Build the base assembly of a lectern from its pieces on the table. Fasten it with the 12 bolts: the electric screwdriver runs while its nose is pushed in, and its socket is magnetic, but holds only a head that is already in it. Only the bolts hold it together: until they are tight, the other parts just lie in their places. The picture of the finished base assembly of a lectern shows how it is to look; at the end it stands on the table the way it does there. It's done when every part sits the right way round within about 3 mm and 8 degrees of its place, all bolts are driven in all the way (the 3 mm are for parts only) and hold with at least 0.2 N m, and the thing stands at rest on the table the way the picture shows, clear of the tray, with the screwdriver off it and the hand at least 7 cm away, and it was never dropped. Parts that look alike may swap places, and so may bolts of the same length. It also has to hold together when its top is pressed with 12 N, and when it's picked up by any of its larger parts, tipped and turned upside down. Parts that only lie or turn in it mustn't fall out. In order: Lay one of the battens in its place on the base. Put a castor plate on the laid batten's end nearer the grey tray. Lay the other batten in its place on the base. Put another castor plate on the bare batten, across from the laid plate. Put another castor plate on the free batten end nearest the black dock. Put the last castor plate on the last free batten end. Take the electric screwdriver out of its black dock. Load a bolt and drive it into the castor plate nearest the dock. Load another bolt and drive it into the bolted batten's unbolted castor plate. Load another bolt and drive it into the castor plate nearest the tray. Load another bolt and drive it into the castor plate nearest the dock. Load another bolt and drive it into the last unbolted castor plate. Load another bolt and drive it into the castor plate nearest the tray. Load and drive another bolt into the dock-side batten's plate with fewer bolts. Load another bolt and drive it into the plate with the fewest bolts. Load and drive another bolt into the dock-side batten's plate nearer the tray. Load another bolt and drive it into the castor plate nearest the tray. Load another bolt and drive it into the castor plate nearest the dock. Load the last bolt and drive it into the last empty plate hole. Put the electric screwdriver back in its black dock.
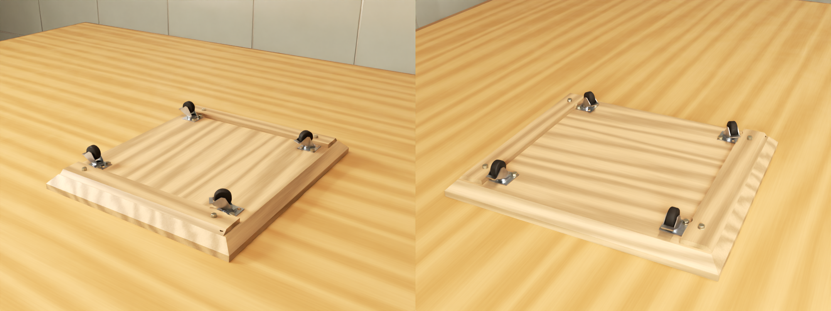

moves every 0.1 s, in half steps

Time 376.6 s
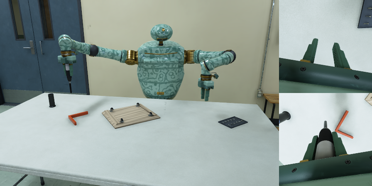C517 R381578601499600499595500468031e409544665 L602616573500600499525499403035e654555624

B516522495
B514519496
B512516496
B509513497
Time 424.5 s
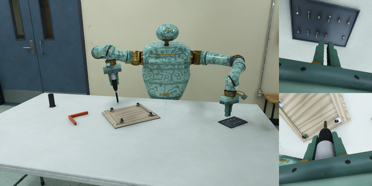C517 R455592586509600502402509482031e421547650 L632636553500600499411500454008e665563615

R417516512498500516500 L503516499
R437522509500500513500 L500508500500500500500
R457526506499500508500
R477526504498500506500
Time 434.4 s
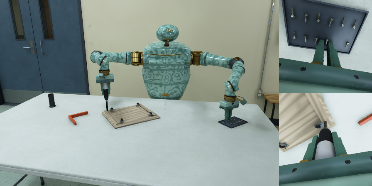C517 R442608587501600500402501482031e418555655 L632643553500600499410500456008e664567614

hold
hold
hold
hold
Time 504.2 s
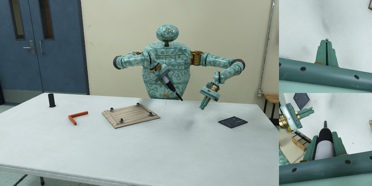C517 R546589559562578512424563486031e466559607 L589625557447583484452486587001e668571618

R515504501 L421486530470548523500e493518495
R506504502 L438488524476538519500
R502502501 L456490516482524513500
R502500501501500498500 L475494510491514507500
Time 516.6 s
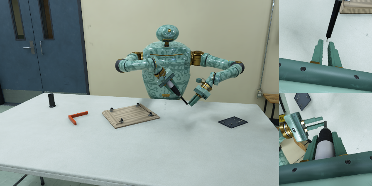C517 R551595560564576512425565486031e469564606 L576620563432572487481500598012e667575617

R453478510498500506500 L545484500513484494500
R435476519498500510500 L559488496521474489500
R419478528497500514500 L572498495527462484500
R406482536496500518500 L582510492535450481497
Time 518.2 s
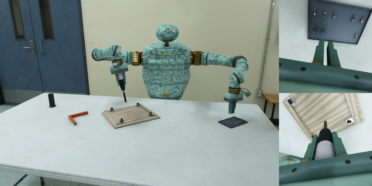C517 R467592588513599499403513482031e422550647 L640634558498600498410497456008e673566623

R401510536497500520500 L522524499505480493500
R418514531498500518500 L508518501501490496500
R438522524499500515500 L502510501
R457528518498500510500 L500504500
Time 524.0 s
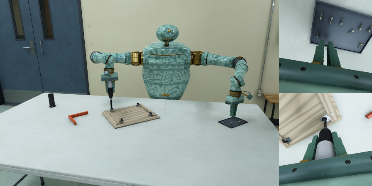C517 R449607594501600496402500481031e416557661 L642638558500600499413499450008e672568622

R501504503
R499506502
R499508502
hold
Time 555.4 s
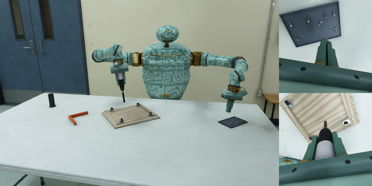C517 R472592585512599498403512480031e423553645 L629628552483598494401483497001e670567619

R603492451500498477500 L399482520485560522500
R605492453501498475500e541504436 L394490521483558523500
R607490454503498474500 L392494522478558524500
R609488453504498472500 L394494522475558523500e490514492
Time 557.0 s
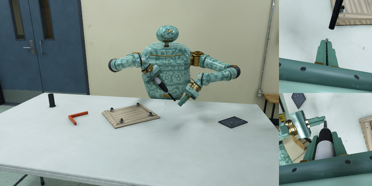C517 R533590560563577512425564486031e457564611 L559621564431571487482500598001e658580609

hold
hold
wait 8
R502498501
R504500501
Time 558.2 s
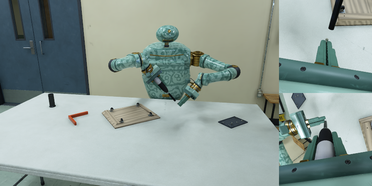C517 R534590560563577512425564486031e457564611 L559621564431571487482500598001e658580609

R506502500
R506504500
R506506502
R508506503
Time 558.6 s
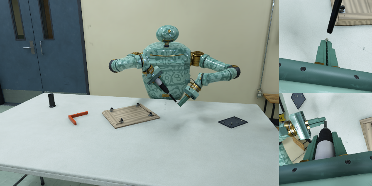C517 R535592560563577512425564486031e458565610 L559621564431571487482500598001e658580609

R508506503
R507506505
R505504504
R506504502 L501498503
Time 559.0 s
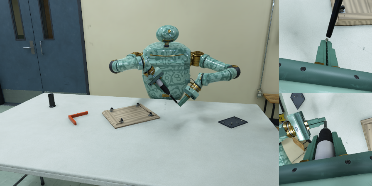C517 R536593561563577512425564486031e458566610 L559621564431571487482500598001e658580609

R506504502
R506504502
hold
R501500503
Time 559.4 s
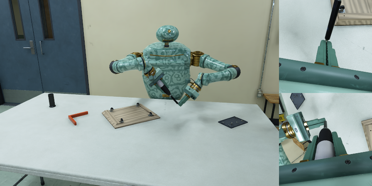C517 R537594561563577512425564486031e459567610 L559621564431571487482500598001e658580610

R503502503
R504502501
R499496502
L499496502
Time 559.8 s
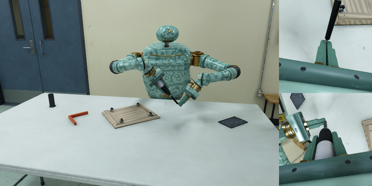C517 R537594561563577512425564486031e459567610 L559621564431571487482500598001e658580610

hold
hold
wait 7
R502496501
hold
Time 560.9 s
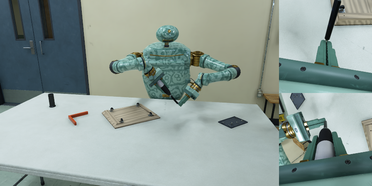C517 R538594561563577512425564486031e459567610 L559621564431571487482500598001e658580610

R504498501
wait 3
R501498503
hold
hold
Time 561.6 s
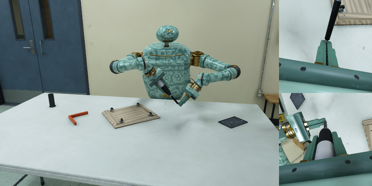C517 R538594561563577512425564486031e459567610 L559621564431572487482500598001e658580610

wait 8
R502500501
R504502501
R506504502
R508506503
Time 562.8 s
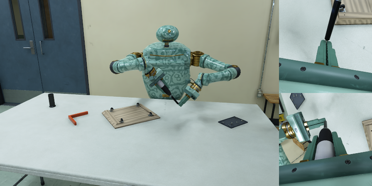C517 R538595561563577512425564486031e459567610 L559621564432572487482500598001e658580610

R508506503
R508506503
R509508503
R509508503
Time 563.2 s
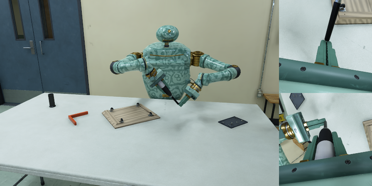C517 R539596561563577512425564486031e460567609 L560622564432572487482500598001e658580610

hold
hold
hold
hold
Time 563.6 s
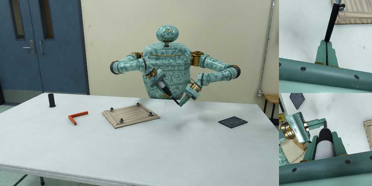C517 R539596561563577512425564486031e460568609 L559622564432572487482500598001e658580610

hold
hold
hold
hold
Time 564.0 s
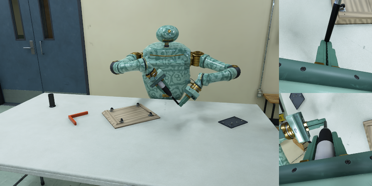C517 R539596561563577512425564486031e460568609 L560622564432572487482500598001e658580610

hold
hold
hold
hold
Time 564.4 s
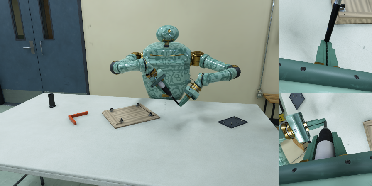C517 R539596561563577512425564486031e460568609 L560622564432572487482500598001e658580610

R503500503 L496492500499500502514
R501498503 L496494500499500502511
R500496500
hold
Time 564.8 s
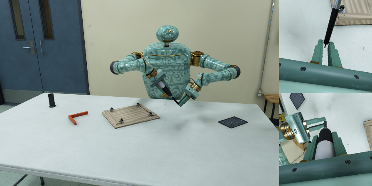C517 R539596561563577512425564486031e460568609 L559621564431572487482500598012e658580609

hold
hold
hold
hold
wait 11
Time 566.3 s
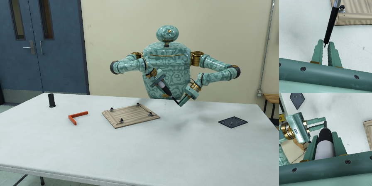C517 R539596561563577512425564486031e460568609 L559621564431572487482500598012e658580610

hold
hold
hold
hold
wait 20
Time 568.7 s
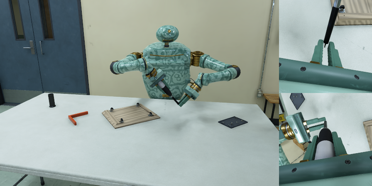C517 R539596561563577512425564486031e460568609 L559621564431572487482500598012e658580610

hold
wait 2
R497496501 L501498503
R496492500 L506492502
R490488503 L514488503
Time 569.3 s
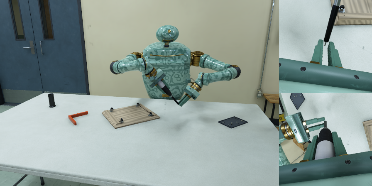C517 R539595561563577512425564486031e459567609 L560620564431572487482500598012e658580610

R479484509499500502500 L525484501503498497500
R469480520500500506500 L540484500507494494500
R457478535500500513500 L560486494510488489500
R446480548497500520500 L577492488516482485500
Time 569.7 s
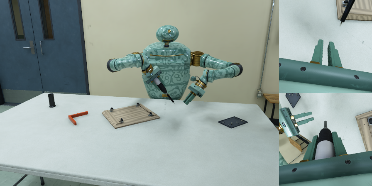C517 R532592564559580511422560486031e454564612 L568618564435575487477497597012e663576613

R436488564497498526500 L591504480521476478500
R431494577498498529500 L600512473524470475497
R426496586497500531500 L608520467526464471506
R424496589496500533500 L614522468526462469500
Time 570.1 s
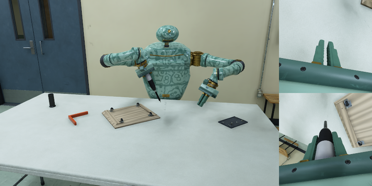C517 R516591582539592507410540484031e441558621 L592621558454588490452485586008e667571616

R424500591498498535500 L617524467523460466500
R424504589498498535500 L615524466521458465500
R426508586498498533500 L613526465519458466500
R432512579498500529500 L610528468516458468500
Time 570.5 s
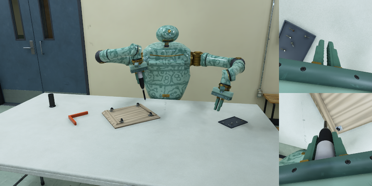C517 R499593599515599504403516482031e431552632 L616626551477597494425486565008e667568615

R446518565499500525500 L601530474512462468500
R459524549499500519500 L587534477509466469500
R474528531500500513500 L568534483506472477500
R485528518500500506500 L552534487504480482500
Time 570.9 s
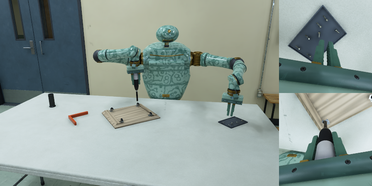C517 R492599608503600503402504482031e426552639 L634633547496600498411497545008e664567613

R495524509 L533530493502488488500
R499516504 L516522497500494494500
R499508502 L504512500
R499502502 L500506500
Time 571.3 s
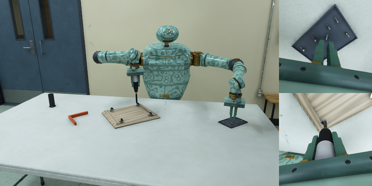C517 R491602609503600503402503482031e425554640 L637638546500600499409500542008e663569612

R499500502499500502500
hold
hold
hold
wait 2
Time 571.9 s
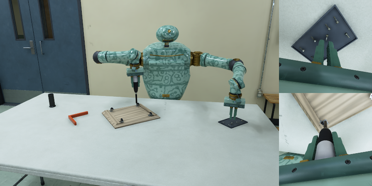C517 R491602609502600503402503482031e426554640 L637638546500600499409500542008e663569612

hold
hold
hold
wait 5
R500502500
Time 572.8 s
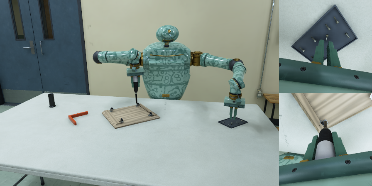C517 R491602609502600503402503482031e426554640 L637638546500600499409500542008e663569612

R498506499
R497508501
R499506502
R499504502
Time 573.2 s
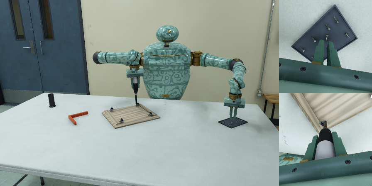C517 R491604609502600503402503482031e425555640 L637638546500600499409500542008e663569612

R499502502
R499502502
hold
R502502501
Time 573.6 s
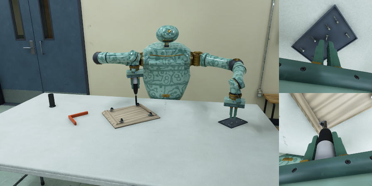C517 R490605609502600503402503482031e425555640 L637638546500600499409500542008e663569612

hold
R499498502
R499498502
hold
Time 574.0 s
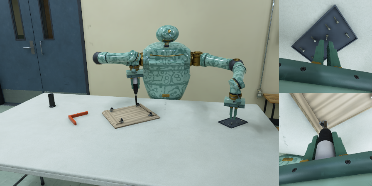C517 R491605609502600503402503482031e425556640 L637638546500600499409500542008e663569612

hold
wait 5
R502498501
hold
hold
